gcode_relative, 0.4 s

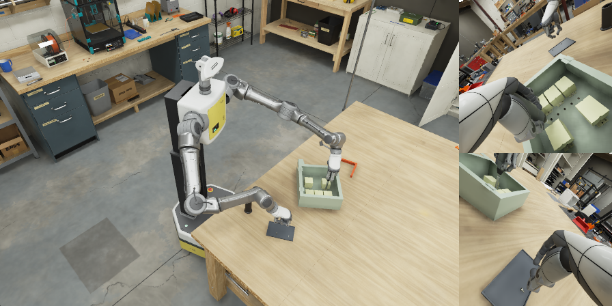R 644 -288 82, 0 -1 -100, 94 34 0, 1, tips 18 38 122, 19 63 124, 7 47 80, -11 44 71. L 800 116 132, 0 7 -100, -26 96 7, 21, tips 16 -31 133, 27 -67 134, 7 -69 134, -11 -46 60. Base. Camera 844 -1337 1554, -32 66 -68, 91 42 -1

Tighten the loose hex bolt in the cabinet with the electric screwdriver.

T1 G91 G1 X-0.3 Y0.0 Z0.3
T2 G91 G1 X-0.5 Y-0.5 Z-6.9 A0.0 B0.0 C0.0 S6.4
T2 M100 (thumb) 0.0 -0.9 0.0
